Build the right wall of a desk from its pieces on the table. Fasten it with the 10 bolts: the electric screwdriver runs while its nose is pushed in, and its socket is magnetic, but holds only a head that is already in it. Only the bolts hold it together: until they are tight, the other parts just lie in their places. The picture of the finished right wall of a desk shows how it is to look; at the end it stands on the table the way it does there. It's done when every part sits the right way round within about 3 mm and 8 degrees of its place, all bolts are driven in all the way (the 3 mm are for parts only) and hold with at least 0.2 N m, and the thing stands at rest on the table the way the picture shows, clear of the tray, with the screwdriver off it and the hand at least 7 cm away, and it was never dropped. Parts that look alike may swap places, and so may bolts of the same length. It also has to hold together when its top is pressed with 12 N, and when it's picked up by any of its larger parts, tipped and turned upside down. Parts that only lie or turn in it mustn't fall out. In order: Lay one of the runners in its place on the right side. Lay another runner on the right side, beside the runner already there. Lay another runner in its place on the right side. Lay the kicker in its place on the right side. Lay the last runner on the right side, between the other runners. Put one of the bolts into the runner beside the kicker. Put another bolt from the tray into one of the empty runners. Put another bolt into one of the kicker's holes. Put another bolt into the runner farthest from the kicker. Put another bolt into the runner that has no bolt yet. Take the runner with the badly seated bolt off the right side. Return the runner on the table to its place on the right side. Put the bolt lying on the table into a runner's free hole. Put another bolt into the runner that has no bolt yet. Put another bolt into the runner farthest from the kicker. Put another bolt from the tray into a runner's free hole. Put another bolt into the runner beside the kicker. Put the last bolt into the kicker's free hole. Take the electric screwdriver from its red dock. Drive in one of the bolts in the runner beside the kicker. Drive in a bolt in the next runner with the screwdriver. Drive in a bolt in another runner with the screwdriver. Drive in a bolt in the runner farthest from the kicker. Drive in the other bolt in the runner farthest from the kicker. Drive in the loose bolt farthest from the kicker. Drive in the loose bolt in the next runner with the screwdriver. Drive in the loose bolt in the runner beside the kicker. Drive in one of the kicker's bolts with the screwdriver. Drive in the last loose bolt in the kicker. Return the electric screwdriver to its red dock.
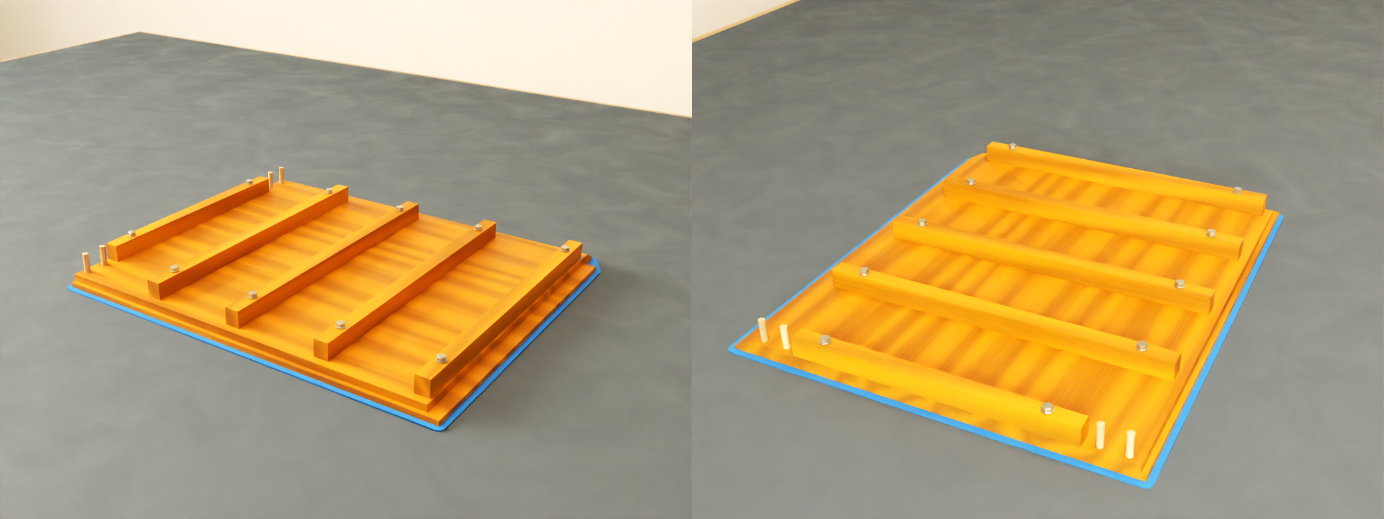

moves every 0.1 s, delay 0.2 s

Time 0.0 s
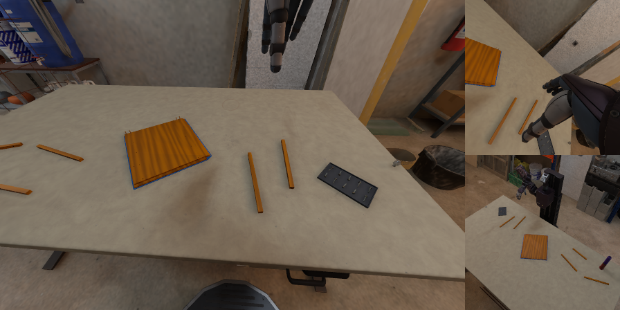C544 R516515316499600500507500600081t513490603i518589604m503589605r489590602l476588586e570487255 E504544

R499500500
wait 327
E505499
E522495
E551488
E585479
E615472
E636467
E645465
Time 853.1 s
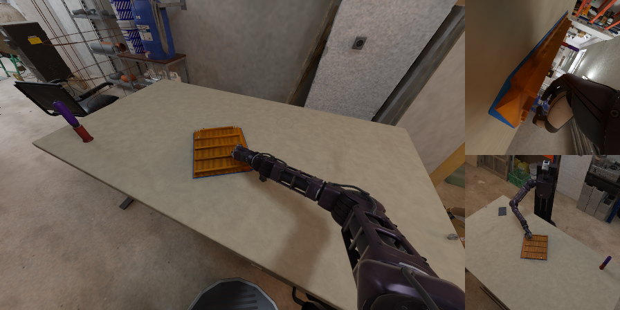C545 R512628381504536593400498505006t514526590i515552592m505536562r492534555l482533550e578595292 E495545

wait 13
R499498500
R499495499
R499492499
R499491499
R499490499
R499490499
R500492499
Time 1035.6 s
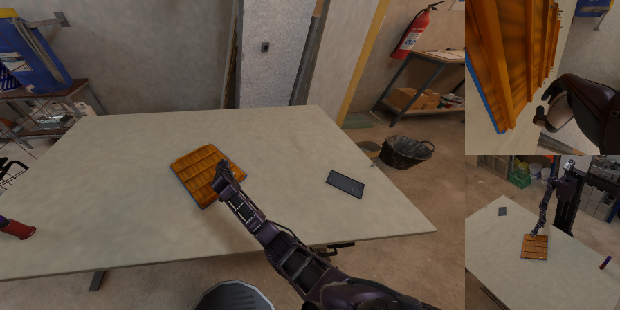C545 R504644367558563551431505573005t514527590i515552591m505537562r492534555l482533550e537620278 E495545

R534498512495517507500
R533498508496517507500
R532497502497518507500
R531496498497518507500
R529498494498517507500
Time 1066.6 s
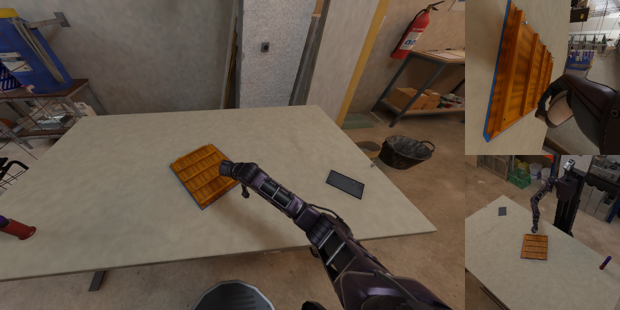C545 R499638357518575564402507520000t515536590i516544591m506537556r492535550l482534545e565611285 E495545

R498498485480501503500
R498498488481501503500
R497499488481501503500e499490511
R497501487481501503500e504485513
R499503487481501504500e507483512
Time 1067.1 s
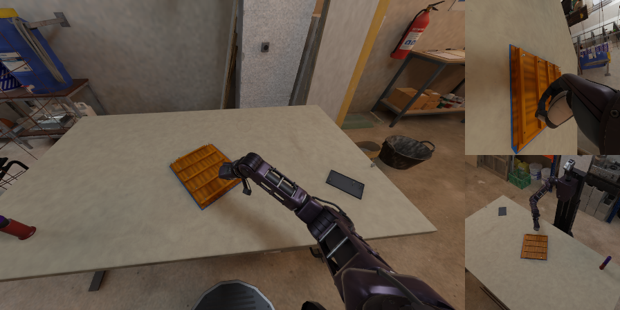C545 R499638347513593533402507519000t515536590i516544591m506537556r492535550l482534545e565607289 E495545

R501505485482501505500e509485509
R502507482482501505500
R503508480482501506500e507497500
R501508479482500506500e508496500
R501509480483500506500
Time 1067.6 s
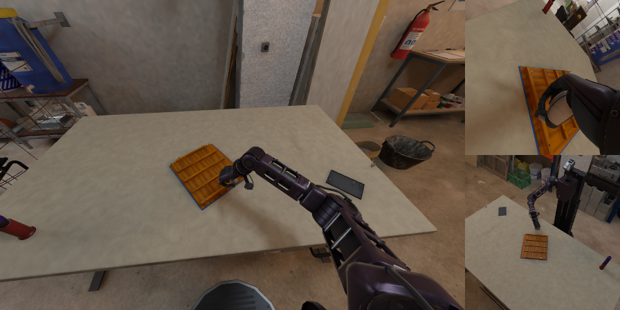C545 R498641338505600499402505518000t515536590i516544591m506537556r492535550l482534545e569601292 E495545

R501513483485500505500
R500517486488500504500
R500520489491500503500
R500521493495500502500
R499521497
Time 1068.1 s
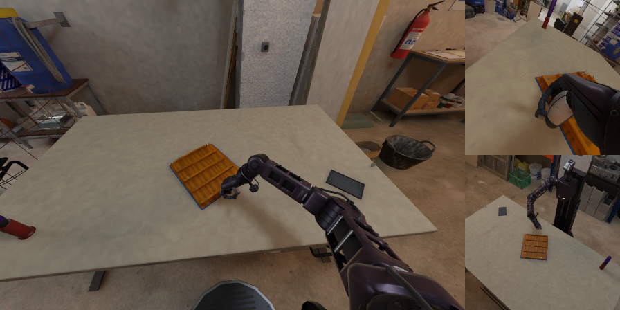C545 R499648328496596472402501517000t515536590i516544591m506537556r492535550l482534545e569604290 E495545

R498517499
R499512499
R500507500
R500503500
hold
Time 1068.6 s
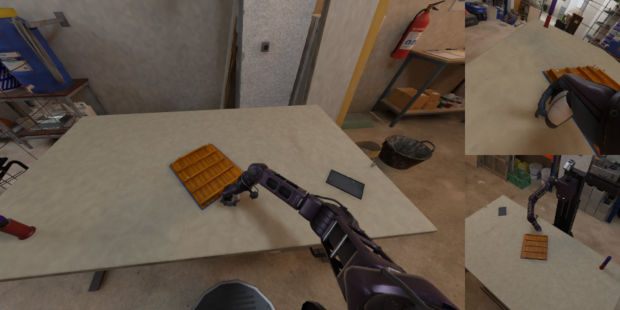C545 R499657327494595469402500517000t515536590i516544591m506537556r492535550l482534545e567606288 E495545

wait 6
Rl500500501
Rt500499499i500501500m500500502r500500502
Rt499494500i499506501m500500504r500498503
Rt499490501i498509501m500500505r500498503l501498503
Rm500500504r500499503
hold
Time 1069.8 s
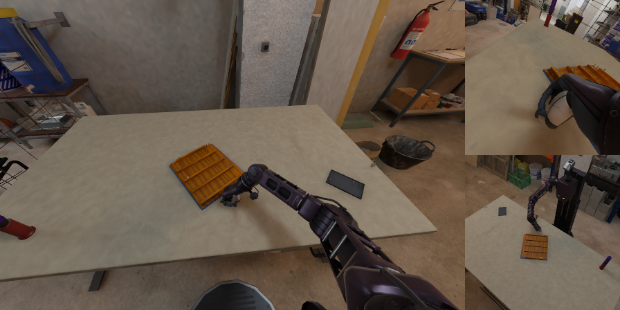C545 R499657327494595470402500517000t515533590i516547591m506537559r492534552l482534546e567606288 E495545

Rt500498500l500500502
Rr500500501
hold
Rr500501501
hold
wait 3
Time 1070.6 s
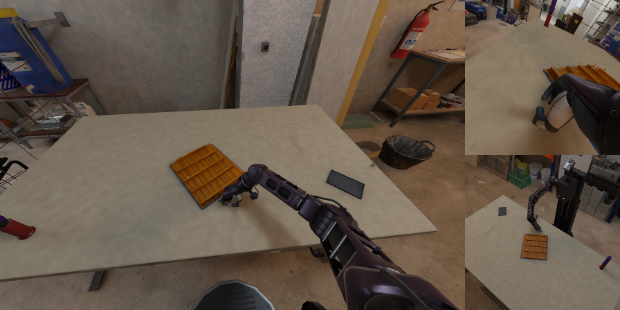C545 R499657327494595469402500517007t514526591i515553592m506537562r492534555l482532550e567606288 E495545

hold
R499497499
R500493498
R500487499
R500483501
R500483504
R501485507
R502493508
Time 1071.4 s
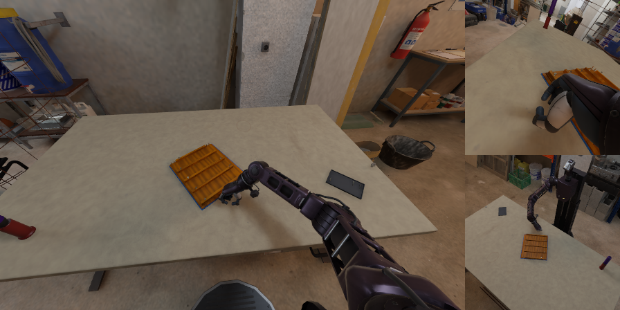C545 R499651327494595470402500517007t514526591i515553592m506537562r492534555l482532550e568604290 E495545

R502503507
R501510505
R500513503
R500512501
R499509500
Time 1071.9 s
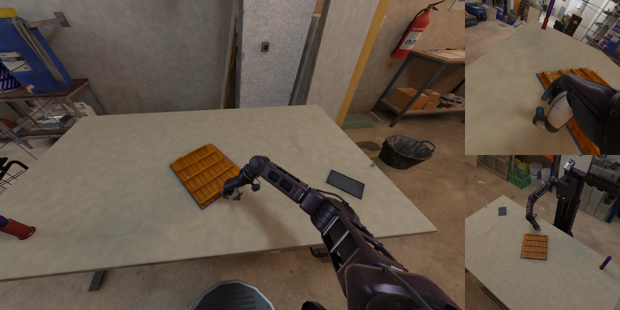C545 R500652331494595469402500517007t514526591i515553592m506537562r492534555l482532550e566604291 E495545

hold
R500501499
hold
hold
hold
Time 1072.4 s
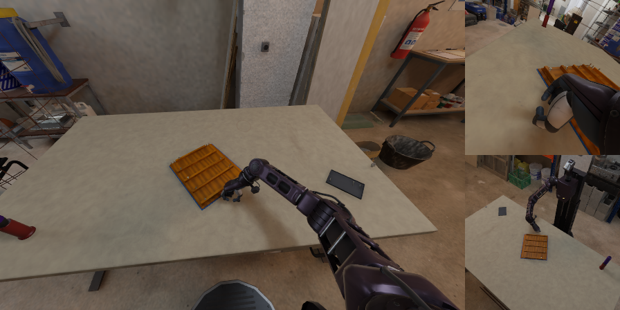C545 R500655331494595469402500517007t514526591i515553592m506537562r492534555l482532550e566605290 E495545

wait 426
R499497499
R499493499
R499488499
R498483501501501499500
R499480506502502497500e505488507
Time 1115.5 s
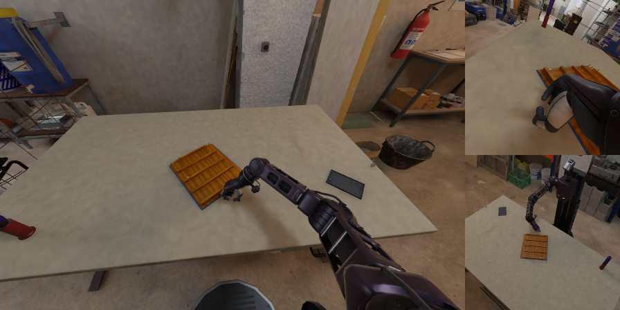C545 R500652331494595470402500517007t514526591i515553592m506537562r492534555l482532550e566604291 E495545

R500478511504503496500e506483511
R501480516505505494500e505480513
R501482519506506493500
R501486520506506493500
R499490517506505493500
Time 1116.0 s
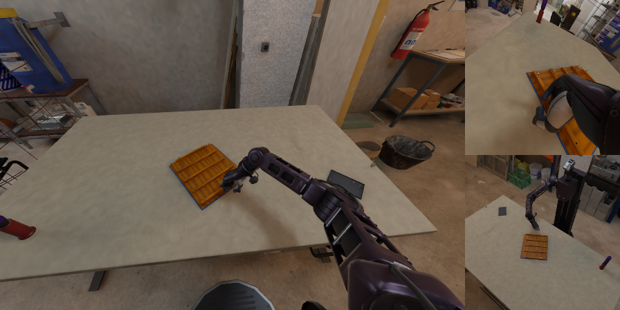C545 R501642338501597477403507525007t514526591i515553592m506537562r492534555l482532550e568596296 E495545

R498494512504504495500
R499496508503502497500
R500498503501501498500
hold
hold
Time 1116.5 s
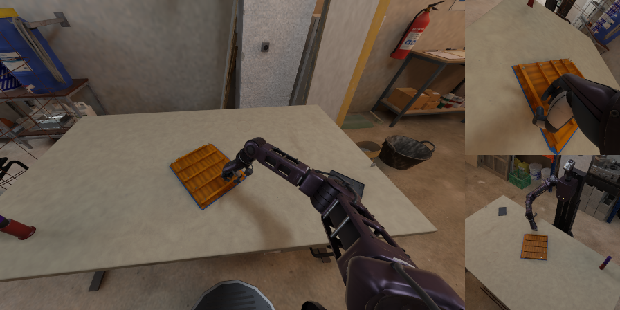C546 R502639345508598483406513531007t514526591i515553592m506537562r492534555l482532550e566593299 E495545

hold
R499500500
Rt500501499i500499501
Rt501504496i499498506
Rt501508490i499495512
Rt502510483i500489511l499500500
Rt502508482
